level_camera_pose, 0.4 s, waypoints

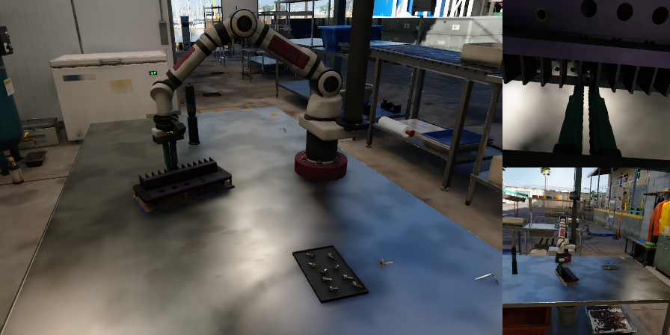R -248 429 976, 0 100 0, -83 0 -56, 6. Camera 480, -1 40 92, 100 2 0
R438607494500600500417500444006

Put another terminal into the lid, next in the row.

R438607493500600500417500444008
